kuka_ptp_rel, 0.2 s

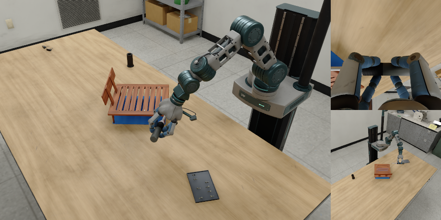R joints -36 52 31 102 9 21 -10, 671 -89 900, 38 -26 -89, 90 -14 42, 42, tips 0 -31 156, 30 0 157, 0 30 157, -30 0 156. Torso joints 581. Base. Camera 1289 658 1746, -52 -60 -61, -75 66 0

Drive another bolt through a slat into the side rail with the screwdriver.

PTP_REL {A1 0.07, A2 2.69, A3 -0.66, A4 1.36, A5 3.41, A6 -5.07, A7 6.80}
GRIP(26.8)
